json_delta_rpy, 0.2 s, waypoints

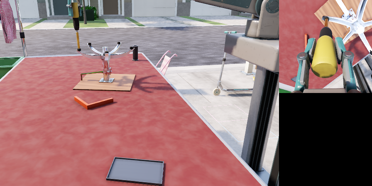R 835 -364 378, 1 -2 -100, -80 -59 0, 34. Base. Camera 782 954 456, -19 -91 -36, -98 20 0

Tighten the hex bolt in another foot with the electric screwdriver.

{"arm": {"position": {"x": 0.3, "y": -0.1, "z": -3.0}, "rotation": {"roll": 0.1, "pitch": 0.1, "yaw": 0.0}, "grip": 0.21}, "base": {"forward": 0.0, "left": -0.1, "turn_left": 0.0}}
